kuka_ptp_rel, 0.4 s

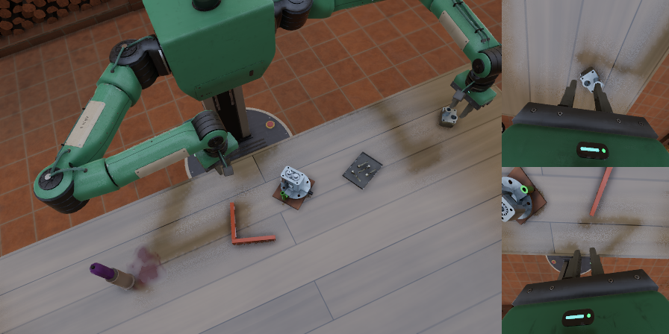R joints 92 41 -88 133 -86 92 -100, 394 -128 146, 0 0 -100, 21 -98 0, 18. L joints 69 85 -71 91 88 -88 -79, 498 628 97, 0 0 -100, -100 -8 0, 34. Torso joints 532. Camera 897 -159 1062, -45 10 -88, 39 92 -9

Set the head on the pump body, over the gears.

R: PTP_REL {A1 -0.04, A2 0.03, A3 -0.02, A4 -0.10, A5 -0.02, A6 -0.02, A7 -0.13}
L: PTP_REL {A1 -2.99, A2 3.72, A3 -1.47, A4 2.84, A5 0.82, A6 4.49, A7 -0.63}
